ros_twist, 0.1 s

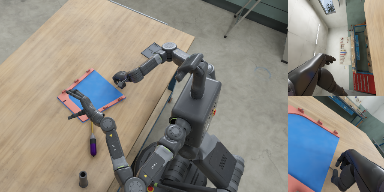R 521 -104 13, 5 3 -100, 94 -35 3, 2, tips 18 34 107, 18 59 108, 7 43 74, -10 40 66, -21 39 59. L 559 335 326, 88 33 -33, -46 75 -48, 96, tips 15 12 123, 21 -106 124, 4 -107 125, -13 -107 121, -27 -101 104. Base. Camera 1 1030 1631, 17 -57 -80, -89 -44 12

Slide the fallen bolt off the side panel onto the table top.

right_twist: {linear: {x: -0.006, y: 0.006, z: -0.009}, angular: {x: 0.00, y: 0.00, z: 0.00}}
right_gripper: {position: 0.002}
right_thumb: {thumb_x: 0.000, thumb_y: 0.000, thumb_z: 0.000}
right_index: {index_x: 0.000, index_y: 0.000, index_z: 0.000}
right_middle: {middle_x: 0.000, middle_y: 0.000, middle_z: 0.000}
right_ring: {ring_x: 0.000, ring_y: 0.000, ring_z: 0.000}
right_little: {little_x: 0.000, little_y: 0.000, little_z: 0.000}
left_twist: {linear: {x: 0.000, y: 0.000, z: 0.000}, angular: {x: 0.00, y: 0.00, z: 0.00}}
left_gripper: {position: 0.096}
left_thumb: {thumb_x: 0.000, thumb_y: 0.000, thumb_z: 0.000}
left_index: {index_x: 0.000, index_y: 0.000, index_z: 0.000}
left_middle: {middle_x: 0.000, middle_y: 0.000, middle_z: 0.000}
left_ring: {ring_x: 0.000, ring_y: 0.000, ring_z: 0.000}
left_little: {little_x: 0.000, little_y: 0.000, little_z: 0.000}
cmd_vel: {linear: {x: 0.000, y: 0.000}, angular: {z: 0.00}}
